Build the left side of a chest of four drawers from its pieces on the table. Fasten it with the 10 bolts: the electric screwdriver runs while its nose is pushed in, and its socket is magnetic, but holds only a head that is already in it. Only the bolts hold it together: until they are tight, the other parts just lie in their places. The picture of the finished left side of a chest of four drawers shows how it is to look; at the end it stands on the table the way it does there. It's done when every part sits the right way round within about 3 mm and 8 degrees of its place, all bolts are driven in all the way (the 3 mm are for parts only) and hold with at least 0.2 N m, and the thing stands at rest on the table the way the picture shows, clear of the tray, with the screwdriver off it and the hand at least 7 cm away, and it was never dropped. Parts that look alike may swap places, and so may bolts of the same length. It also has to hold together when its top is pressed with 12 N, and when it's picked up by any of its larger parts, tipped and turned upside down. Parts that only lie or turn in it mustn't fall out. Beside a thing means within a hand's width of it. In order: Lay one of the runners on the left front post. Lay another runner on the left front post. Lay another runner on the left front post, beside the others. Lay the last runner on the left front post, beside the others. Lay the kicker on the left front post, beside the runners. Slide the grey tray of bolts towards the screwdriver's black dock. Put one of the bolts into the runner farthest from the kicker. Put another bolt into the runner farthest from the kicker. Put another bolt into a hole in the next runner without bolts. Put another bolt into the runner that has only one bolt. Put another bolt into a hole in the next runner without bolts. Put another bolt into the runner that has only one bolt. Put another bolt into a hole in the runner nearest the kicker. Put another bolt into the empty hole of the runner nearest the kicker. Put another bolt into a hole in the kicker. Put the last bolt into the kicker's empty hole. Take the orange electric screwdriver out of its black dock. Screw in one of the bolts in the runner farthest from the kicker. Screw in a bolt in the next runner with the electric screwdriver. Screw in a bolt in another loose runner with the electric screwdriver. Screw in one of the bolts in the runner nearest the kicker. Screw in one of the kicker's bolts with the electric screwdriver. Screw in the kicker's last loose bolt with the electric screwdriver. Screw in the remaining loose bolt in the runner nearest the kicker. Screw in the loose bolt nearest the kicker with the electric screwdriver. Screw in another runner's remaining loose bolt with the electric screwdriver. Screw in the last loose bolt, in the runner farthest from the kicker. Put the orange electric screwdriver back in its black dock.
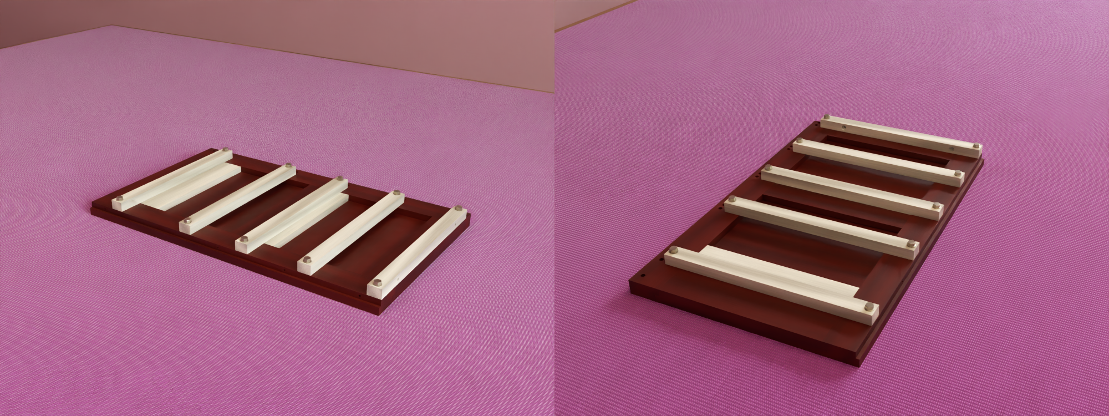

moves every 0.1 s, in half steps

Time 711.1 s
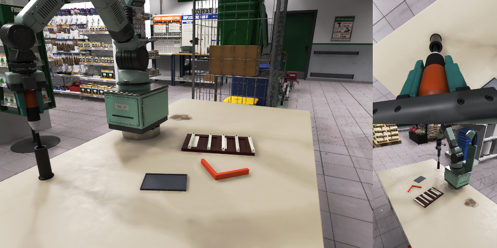C518 R375557438497600503570500571036e417445486

R502578499
R500558500
R498540501
R500518500
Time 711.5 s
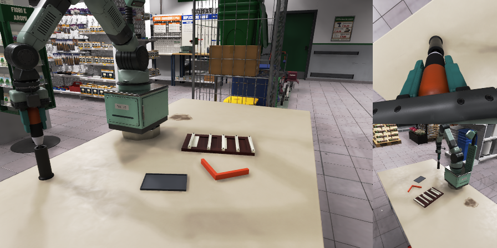C518 R375569438497600503570500571036e414451479

hold
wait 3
R500498500
R500502500
R501506502
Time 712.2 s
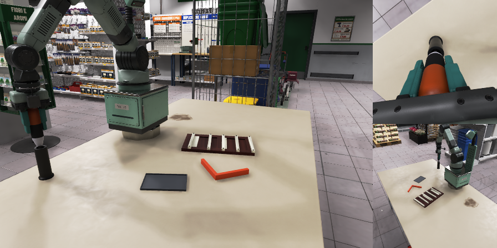C518 R375569438497600503570500571036e414451479

R501510502
R499510503
R498508501
R500508500
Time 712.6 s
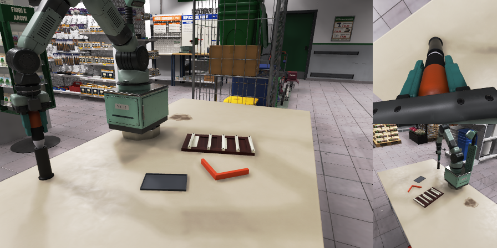C518 R375572439497600503570500571036e413452478

R499508498
R500508500
R500504500
R498502501
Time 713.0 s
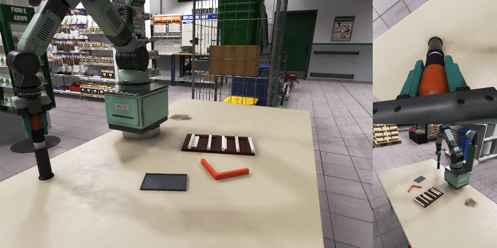C518 R375573439497600503570500571036e412453477

hold
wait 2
R498500501500500500520
R498502501
hold
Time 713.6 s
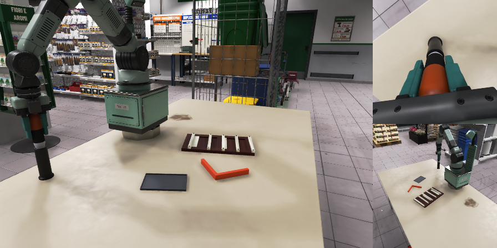C518 R375574439498600503571499571037e412453477

hold
hold
hold
hold
R500488500
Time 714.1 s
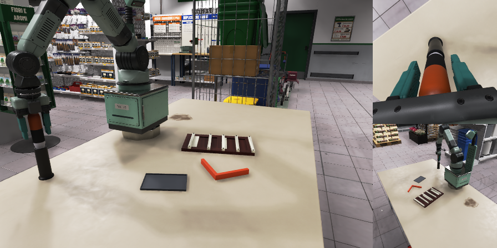C518 R375574439497600503570500571056e412454477

R498470501
R497446499
R499424498
R500412500
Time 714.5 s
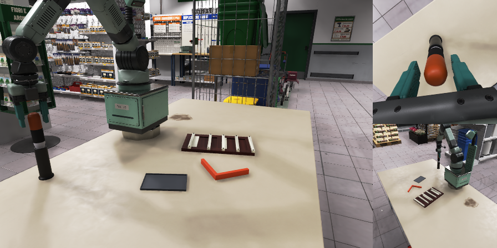C518 R375563439497600503570500571056e415448482

R498406501
R498422501
R501442502
R500466500
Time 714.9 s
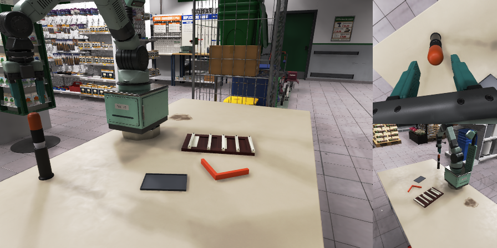C518 R375546439497600503570500571056e418442490

R500486500
hold
hold
hold
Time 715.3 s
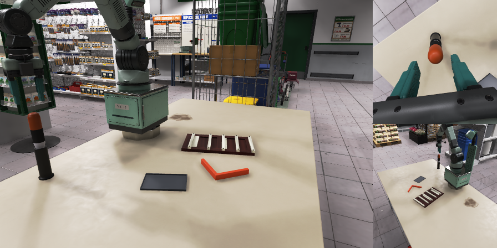C518 R375545439497600503570500571056e419441490

hold
hold
hold
hold
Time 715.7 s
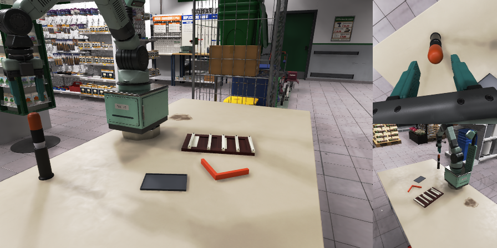C518 R375545439497600503570500571056e419441490

done
